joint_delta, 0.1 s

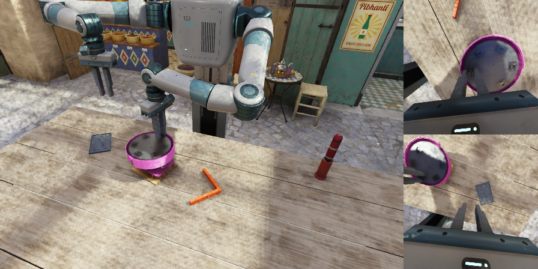R joints 96 62 -95 132 -88 89 60, 451 -296 278, 0 0 -100, 17 -98 0, 27. L joints 67 10 -84 109 -111 99 171, 468 -49 140, 0 1 -100, 97 -25 -1, 22. Torso joints 768. Base. Camera 1132 358 698, -76 -26 -59, -33 94 2

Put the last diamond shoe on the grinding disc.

R500500500500500500501500 L499500498502494499503494 B500500500
